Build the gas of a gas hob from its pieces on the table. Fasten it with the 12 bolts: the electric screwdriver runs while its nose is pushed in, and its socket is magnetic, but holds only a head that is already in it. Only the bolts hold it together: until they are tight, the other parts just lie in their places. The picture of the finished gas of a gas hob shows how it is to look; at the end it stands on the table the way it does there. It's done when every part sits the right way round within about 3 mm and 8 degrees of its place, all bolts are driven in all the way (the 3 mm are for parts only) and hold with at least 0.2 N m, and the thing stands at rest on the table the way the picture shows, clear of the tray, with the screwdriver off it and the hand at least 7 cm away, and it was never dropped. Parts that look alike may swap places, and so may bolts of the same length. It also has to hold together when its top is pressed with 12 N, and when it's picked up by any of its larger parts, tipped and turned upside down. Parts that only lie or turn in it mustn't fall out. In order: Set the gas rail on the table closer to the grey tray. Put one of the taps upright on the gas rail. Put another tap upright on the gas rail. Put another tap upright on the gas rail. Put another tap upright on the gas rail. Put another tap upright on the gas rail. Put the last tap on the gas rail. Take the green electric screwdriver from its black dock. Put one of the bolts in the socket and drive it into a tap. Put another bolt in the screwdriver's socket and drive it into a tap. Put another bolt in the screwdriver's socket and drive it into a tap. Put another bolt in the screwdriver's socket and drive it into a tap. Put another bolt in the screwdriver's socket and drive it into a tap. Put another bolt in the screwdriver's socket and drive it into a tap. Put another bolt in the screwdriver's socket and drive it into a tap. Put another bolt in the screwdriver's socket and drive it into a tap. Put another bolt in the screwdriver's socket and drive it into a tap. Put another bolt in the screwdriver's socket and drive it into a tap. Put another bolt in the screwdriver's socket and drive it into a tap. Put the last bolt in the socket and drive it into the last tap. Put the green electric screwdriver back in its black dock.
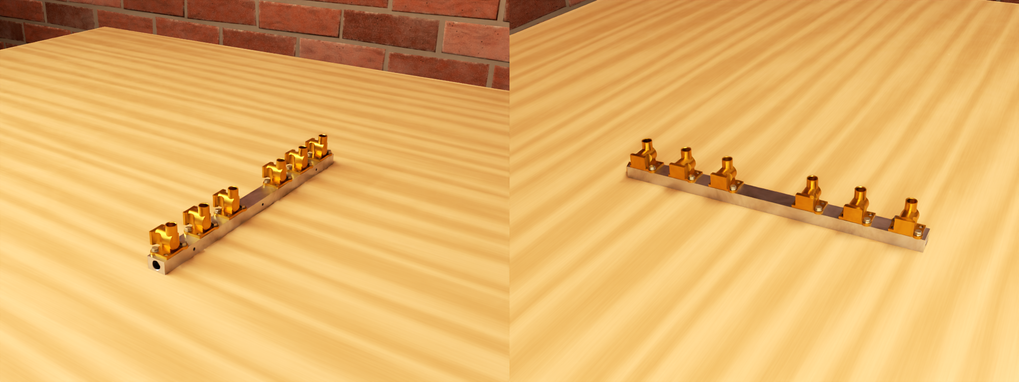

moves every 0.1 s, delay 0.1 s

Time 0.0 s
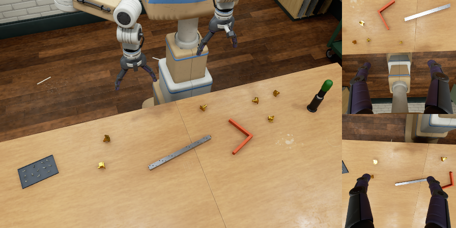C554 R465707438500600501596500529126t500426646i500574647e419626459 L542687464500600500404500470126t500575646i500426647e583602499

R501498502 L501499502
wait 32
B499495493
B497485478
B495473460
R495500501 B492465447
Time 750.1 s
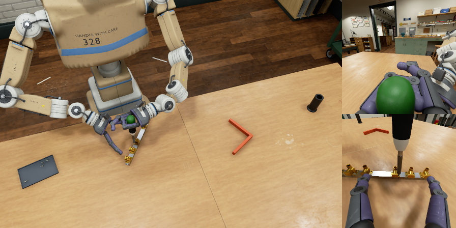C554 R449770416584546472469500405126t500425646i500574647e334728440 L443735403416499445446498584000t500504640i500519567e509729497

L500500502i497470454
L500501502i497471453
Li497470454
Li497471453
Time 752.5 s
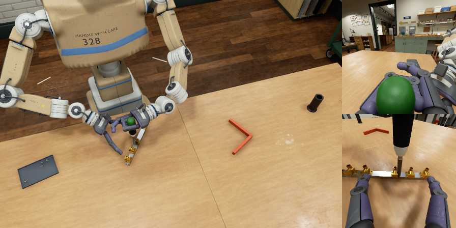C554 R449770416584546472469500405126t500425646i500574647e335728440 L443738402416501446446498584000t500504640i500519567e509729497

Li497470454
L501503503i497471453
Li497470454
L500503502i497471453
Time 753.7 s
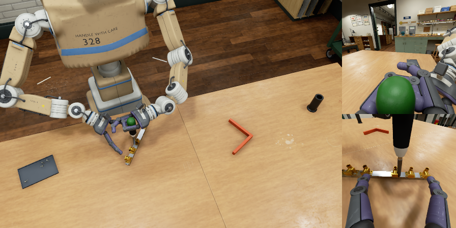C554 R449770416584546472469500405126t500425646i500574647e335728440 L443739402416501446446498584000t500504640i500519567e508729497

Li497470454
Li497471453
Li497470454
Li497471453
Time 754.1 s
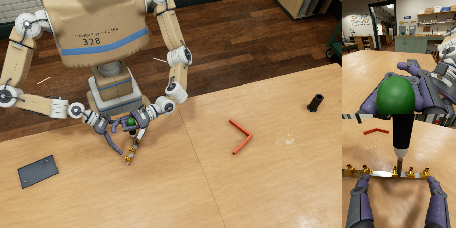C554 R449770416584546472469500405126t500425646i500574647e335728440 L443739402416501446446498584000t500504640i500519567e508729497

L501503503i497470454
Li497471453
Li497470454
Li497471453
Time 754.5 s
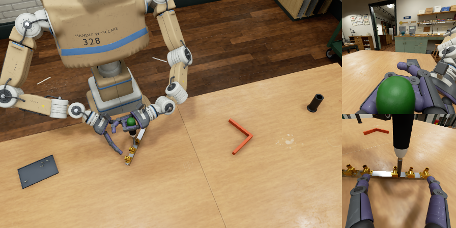C554 R449770416584546472469500405126t500425646i500574647e335728440 L443739402416501446446498584000t500504640i500519567e508729497

Li497470454
Li497471453
Li497470454
Li497471453
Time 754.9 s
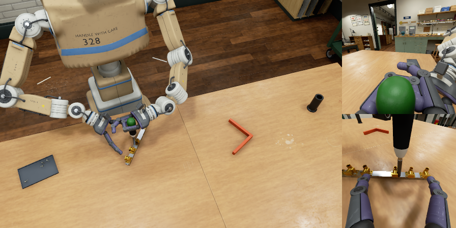C554 R449770416584546472469500405126t500425646i500574647e335728440 L443739402416501446446498584000t500504640i500519567e508729497

Li497470454
Li497471453
Li497470454
Li497471453
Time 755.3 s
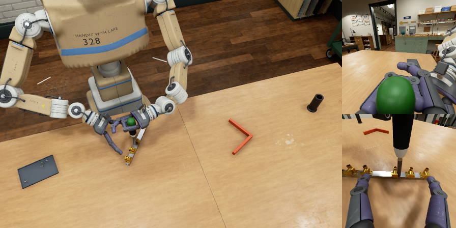C554 R449770416584546472469500405126t500425646i500574647e335728440 L443739402416501445445498584000t500504640i500519567e508729497

Li497470454
Li497471453
Li497470454
R499497502 L500502502500499501500i497471453
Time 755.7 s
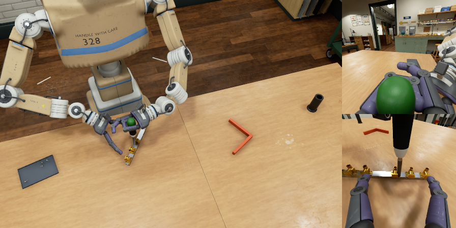C554 R449770416584546472469500405126t500425646i500574647e335728440 L443739402416501445445498584000t500504640i500519567e508729497

R497493503 L501502501500497501500i497470454
R494490503 L502488501500496501500i497471453e504504505
R493489503 L502459501i497470454
R495490503 L502446502i497471453
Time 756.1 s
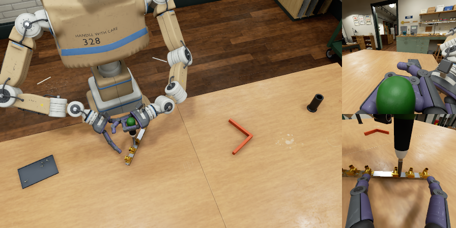C554 R448768416584546472469500405126t500425646i500574647e333727440 L443738402418501443443497582000t500504640i500519567e509731498

L501465503499500501500i497470454
R499497501 L501487502i497471453
Li497470454
Li497471453
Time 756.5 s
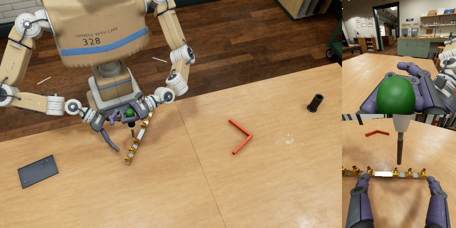C554 R447766417584546472469500405126t500425646i500574647e331726440 L444724402418499442442497582000t500504640i500519567e511729498

Li497470454
Li497471453
Li497470454
Li497471453
Li497470454
Li497471453
Li497470454
Li497471453
Li497470454
Li497471453
Li497470454
Li497471453
Li497470454
Li497471453
Li497470454
Li497471453
Li497470454
Li497471453
Li497470454
Li497471453
Li497470454
Li497471453
Li497470454
Li497471453
Li497470454
Li497471453
Li497470454
Li497471453
Li497470454
Li497471453
Li497470454
Li497471453
Li497470454
Li497471453
Li497470454
Li497471453
Li497470454
Li497471453
R500499501499500501500 Li497470454
R497498500495497503500e500493495 Li497471453
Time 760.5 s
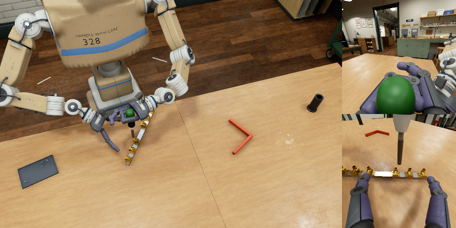C554 R447766417584546472469500405126t500425646i500574647e331726440 L444724402418499442442497582000t500504640i500519567e511729498

R493496499490493506500 L499498502500500499500i497470454
R486494496482487511500 L495496505499501497500i497471453
R480493494473481516500 L489494509496502494500i497470454
R476492492468476519500 L479492517492503490500i497471453
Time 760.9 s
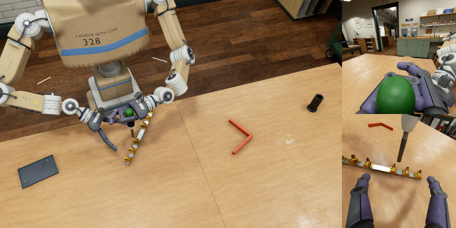C554 R442765415582551474482479404126t500425646i500574647e330721437 L442724403418500443443500582000t500504640i500519567e511729498

R476492492467474521500t500504500i500496500 L469493525488505486500i497470454
R475492492467472521500t500505501i500493502 L463495531485507483500i497471453
R474493492468471521500t500511503i500483504 L462498534483508481500i497470454e502497498
R474494492469469520500t500517504i500474505 L462503536482509480500i497471453
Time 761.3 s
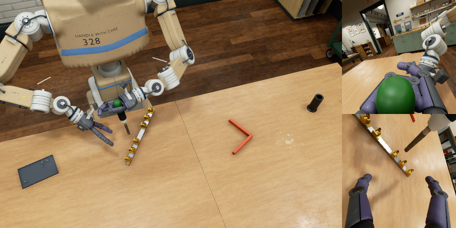C554 R432763412575562477528439426124t500429647i500569648e325711434 L429722413414506449452526584000t500504640i500519567e511730499

R475495492470468520500t500517504i500473504e496474495 L464507537481510480500i497470454
R475495491471467519500t500514501i500478501 L467513538481512481500i497471453
R475495491471466520500t500512500i500483499 L469517540480513481500i497470454
R474497492473465519500t500510498i500487497 L473523540480514482500i497471453
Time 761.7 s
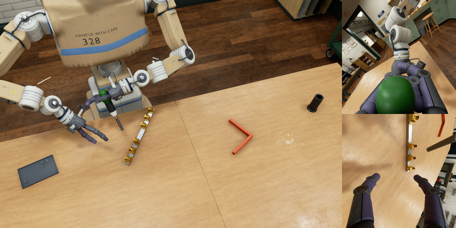C554 R420761408566573480570431479076t500448651i500541652e322700433 L415727428411517458475559577000t500504640i500519567e511730499

R476497492474464518500t500511497i500488496 L478526539480514482500i497470454
R475498491475462518500t500519494i500481492 L483532538478515482500i497471453
R475498491476461518500t500519494i500483492 L487535536478516483500i497470454
R475499492478461518500t500517495i500485493 L493538533478517485500i497471453
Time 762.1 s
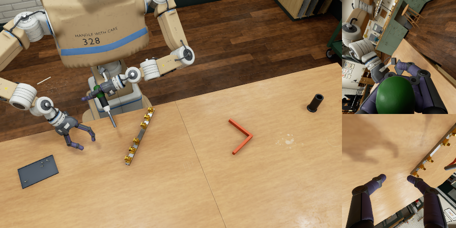C554 R409761405555582483579455541040t500466647i500523646e320694433 L406740444409528469506582557000t500504640i500519567e511731500

R475501493479460517500t500508497i500493496e503485497 L497540531478518485500i497470454e506500502
R475502492480459516500t500505497i500496495 L501542528478518486500i497471453
R475503492481458516500t500512488i500487477 L504541523479517487500i497470454
R476504492483458516500t500515479 L504531517484514490500i497471453
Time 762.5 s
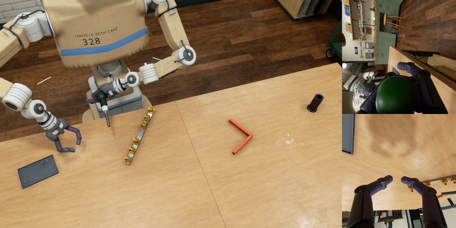C554 R398763401544589487547490588016t500479642i500511639e320688432 L405757456409538481533591524000t500504640i500519567e513733502

R476505492484457515500i500492485 L504521511489510493500i497470454
R475506491486456514500t500504490i500502499 L503510506494506496500i497471453
R475507491487456514500t500502496i500503504 Li497470454
R475507491488454514500t500502498e511490495 Li497471453
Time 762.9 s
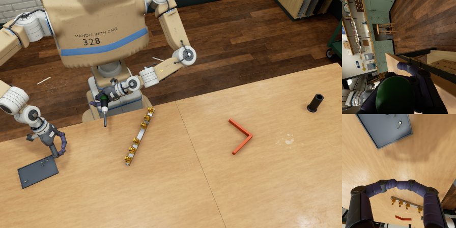C554 R387766397532594491487514598000t500489625i500503621e321685432 L406766460410542487542591506000t500504640i500519567e513733502

R475508492490454513500t500498505i500507507 L500498501i497470454
R475508492492454513500i500507507 Li497471453
R474510492493453512500t500498505 L500499501499500499500i497470454
R475510491494453511500 L501498501i497471453
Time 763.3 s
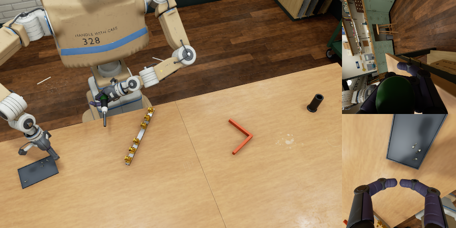C554 R377770393519598495428517567005t500488629i500510629e325682430 L406766460410542488542591507000t500504640i500519567e513732502

R475510492496453511500 Li497470454
R476510492497453511500 Li497471453
R478509493498457509500 Li497470454
R483507495499466507500 Li497471453
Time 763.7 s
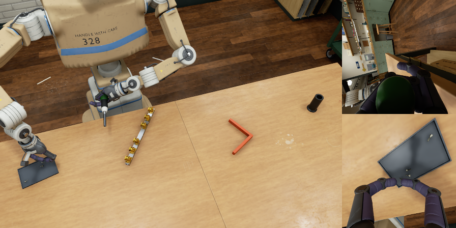C554 R366775389507600499401507508007t500488630i500512630e330681428 L406766460410542487542591506000t500504640i500519567e513732502

R488504497499477505500 Li497470454
R494501499499488503500 Li497471453
Li497470454
R500499502500499501500 Li497471453
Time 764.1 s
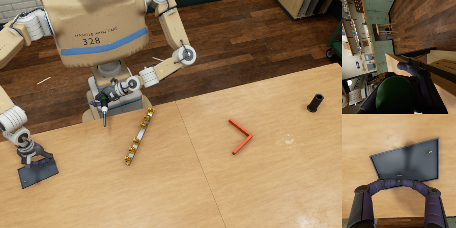C554 R362777388501600499402501479007t500488630i500512630e333681427 L406766460410542487542591506000t500504640i500519567e513732502

Li497470454
Li497471453
Li497470454
Li497471453
Li497470454
Li497471453
Li497470454
Li497471453
Li497470454
Li497471453
Li497470454
Li497471453
Li497470454
Li497471453
Li497470454
Li497471453
Li497470454
Li497471453
Li497470454
Li497471453
Li497470454
Li497471453
Li497470454
Li497471453
Li497470454
Li497471453
Li497470454
Li497471453
Li497470454
Li497471453
Li497470454
Li497471453
Li497470454
Li497471453
Li497470454
Li497471453
Li497470454
Li497471453
R500498501500498500500t500506500i500495500 Li497470454
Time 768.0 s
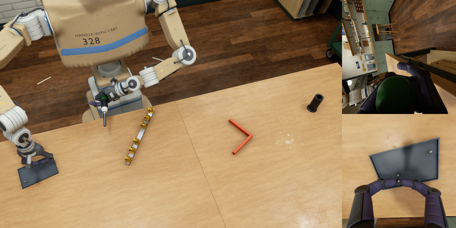C554 R362777388500600500402500478007t500488630i500512630e333681427 L406766460410542487542591506000t500504640i500519567e513732502

R500501503500491500500 Li497471453
R500504504500483500500i500495500 Li497470454
R500506505500479500500 Li497471453
R500506504500480500500t500501499i500497498 Li497470454
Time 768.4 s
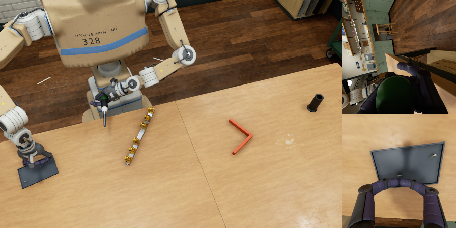C554 R362778389500600500407500463000t500493630i500508631e333681427 L406766460410542487542591506000t500504640i500519567e513732502

R500506503500487500500t500504497i500493496 Li497471453
R501504501t500505497i500492495 Li497470454
R501502499 Li497471453
R502500496i500493496 Li497470454
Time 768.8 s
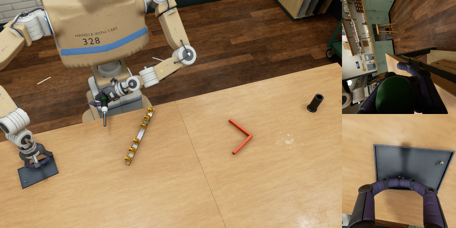C554 R362781389500600500414500449000t500494629i500506630e334682427 L406766460410542487542591506000t500504640i500519567e513732502

R500499494 Li497471453
R498498491499500500500 Li497470454
R497498490 Li497471453
R498496492 Li497470454
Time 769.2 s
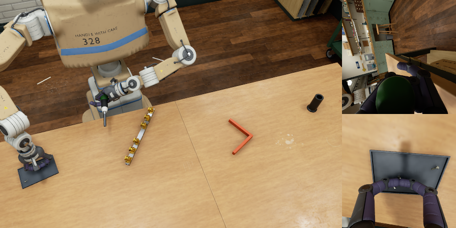C554 R361781385501600500414500449000t500494629i500506630e336682426 L406766460410542487542591506000t500504640i500519567e513732502

R498493496t500501499i500496498 Li497471453
R499489499t500497500i500502500 Li497470454
R499487501t500494501i500506501 Li497471453
R499487502 Li497470454
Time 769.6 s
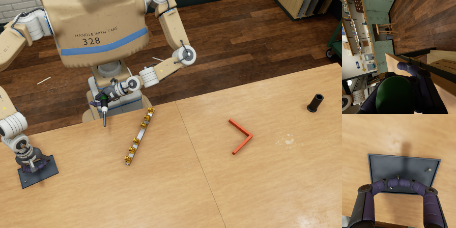C554 R361779383501600500414500449000t500492630i500507630e337682426 L406766460410542487542591506000t500504640i500519567e513732502

Li497471453
Li497470454
R501498502 Li497471453
Li497470454
Li497471453
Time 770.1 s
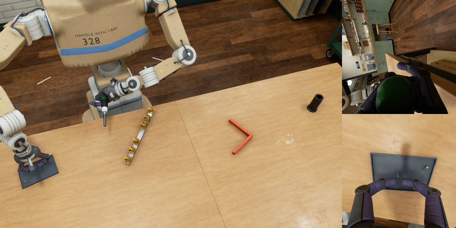C554 R360777383501600500414500449007t500488630i500512631e336680426 L406766460410542487542591506000t500504640i500519567e513732502

Li497470454
Li497471453
Li497470454
Li497471453
Li497470454
Li497471453
Li497470454
Li497471453
Li497470454
Li497471453
Li497470454
Li497471453
Li497470454
Li497471453
Li497470454
Li497471453
Li497470454
Li497471453
Li497470454
Li497471453
Li497470454
Li497471453
Li497470454
Li497471453
Li497470454
Li497471453
Li497470454
Li497471453
Li497470454
Li497471453
Li497470454
Li497471453
Li497470454
Li497471453
Li497470454
Li497471453
R500499502500501500500 Li497470454
R501501501500503500500 Li497471453
R501504501500506500500 Li497470454
R502507501500508500500 Li497471453
R502508501500508500500 Li497470454
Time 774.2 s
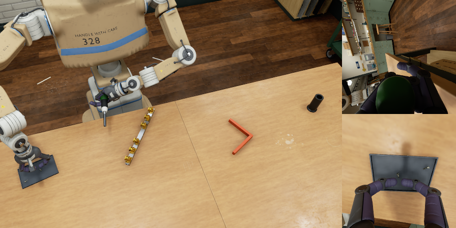C554 R360778383501600500412500453007t500488630i500512631e337681426 L406766460410542487542591506000t500504640i500519567e513732502

R501508502500505500500 Li497471453
R500506502 Li497470454
R500504502 Li497471453
Li497470454
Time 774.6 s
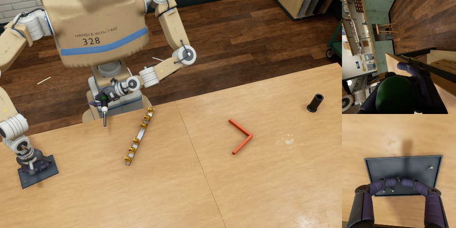C554 R361782383501600500408501460007t500488630i500512631e338684425 L406766460410542487542591506000t500504640i500519567e513732502

Rt500499500 Li497471453
Li497470454
Li497471453
Li497470454
Ri500501500 Li497471453
Li497470454
R501500502 Li497471453
Li497470454
Rt500499501i500501501 Li497471453
R500500501 Li497470454
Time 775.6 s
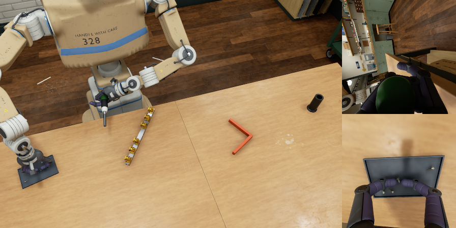C554 R361782383501600500408501460008t500488629i500512630e338684425 L406766460410542487542591506000t500504640i500519567e513732502

Rt500502499i500497499 Li497471453
Rt500504498i500494497 Li497470454
Rt500505498i500493497 Li497471453
R500500502i500494498 Li497470454
Rt500502500 Li497471453
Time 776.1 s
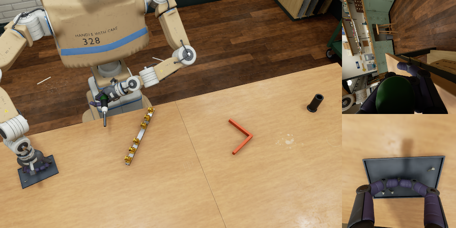C554 R361783383501600500408501460000t500492627i500507628e338684425 L406766460410542487542591506000t500504640i500519567e513732502

Rt500501501i500499500 Li497470454
R500500502t500499501i500501501 Li497471453
Li497470454
Rt500498502i500502502 Li497471453
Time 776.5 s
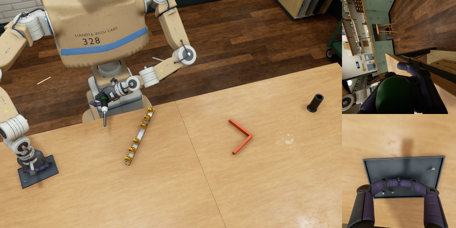C554 R361783383501600500408501460000t500492628i500507628e338684425 L406765460410542487542591506000t500504640i500519567e513732502

Rt500499501i500500501 Li497470454
Rt500501500i500497499 Li497471453
Rt500502500i500496499 Li497470454
R500501502i500496498 Li497471453
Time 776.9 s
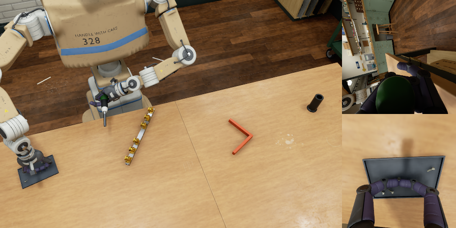C554 R361783383501600500408501460000t500492628i500507628e338684425 L406766460410542487542591506000t500504640i500519567e513732502

Rt500503500i500495498 Li497470454
Li497471453
Li497470454
Li497471453
Li497470454
Re499510500 Li497471453
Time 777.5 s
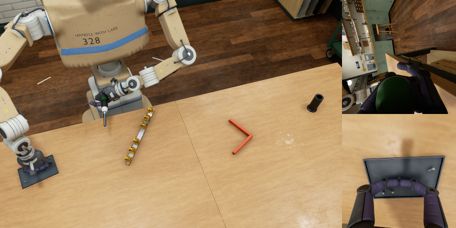C554 R361783383501600500408501460000t500492628i500507628e338684425 L406766460410542487542591506000t500504640i500519567e513732502

Li497470454
Rt500503499i500493497 Li497471453
R500498502t500506497i500490495 Li497470454
R499494502 Li497471453
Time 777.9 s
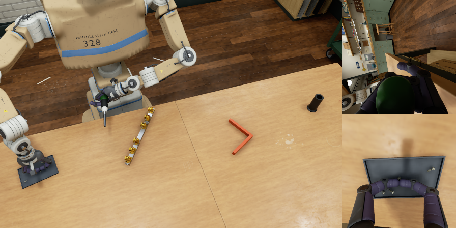C554 R361783383501600500408501460000t500493628i500507628e337686425 L406765460410542487542591506000t500504640i500519567e514734502

R500491502500501500500t500507496i500489494 Li497470454
R501489502499502500500t500507496i500489493 Li497471453
R506486503500508500500 Li497470454
R512484505500517500500 Li497471453
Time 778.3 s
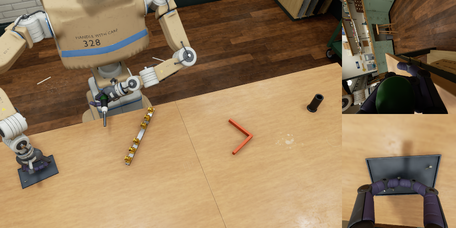C554 R361780383501600499408501462000t500493628i500507629e336685426 L406765460410542487542591506000t500504640i500519567e514734502

R521485508500529500500i500488493 Li497470454
R528488512500539501500 Li497471453
R532489513501544501500 Li497470454
R532489513500546500500e519497496 Li497471453
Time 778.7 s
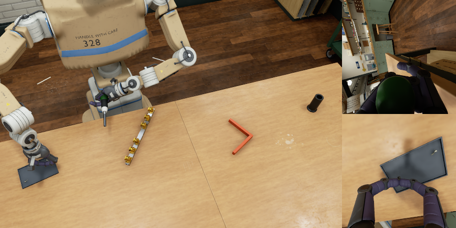C554 R370775386500600499400500506000t500493629i500506629e338684425 L406765460410542487542591506000t500504640i500519567e514734502

R533490513500547500500e520493497 Li497470454e499500499
R534490513500548500500 Li497471453
R533491513501548500500e525495498 Li497470454
R535488512500548500500e526490499 Li497471453
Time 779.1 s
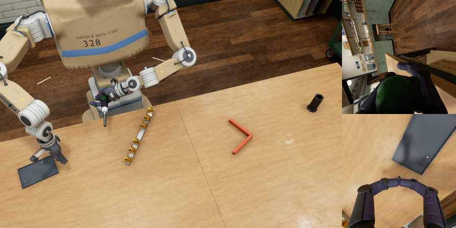C554 R384771391500600499425500566000t500493629i500506630e345682424 L406766460410542487542591506000t500504640i500519567e514735502

R533490513500547500500e527493499 Li497470454e500497499
R533489513500547500500e527494500 Li497471453
R534488513500548500500e530491501 Li497470454
R533492514501548500500e530495502 Li497471453
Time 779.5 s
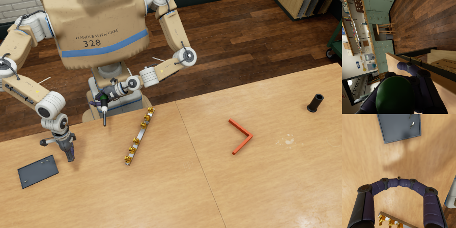C554 R398767396499600499483500599000t500493629i500506630e355678424 L406765460410542487542591506000t500504640i500519567e514734501

R534490513500548500500e530494504 Li497470454
R533491513500547500500e530496505 Li497471453
R533490513500548500500e530495507 Li497470454
R533488513500548499500e531494508 Li497471453
